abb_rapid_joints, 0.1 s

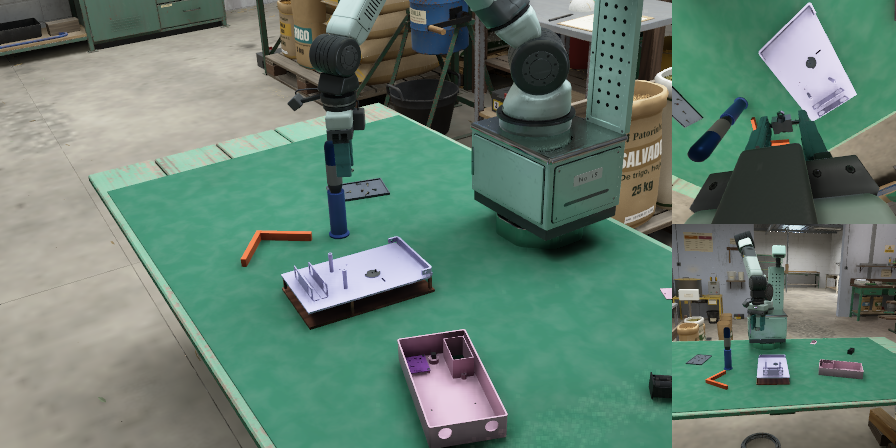R joints 36 32 37 112 -27 46 -130, 436 -83 244, -1 0 -100, 54 84 -1, 41. Camera 1069 1182 854, -38 -80 -46, -88 46 -8
MoveAbsJ [35.7,32.3,37.2,111.7,-27.1,45.7,-130.3], vmax, fine, tool0;
g_MoveTo 40.8;

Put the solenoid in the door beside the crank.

MoveAbsJ [34.0,36.5,40.1,109.3,-32.8,46.4,-136.9], vmax, fine, tool0;
g_MoveTo 35.4;
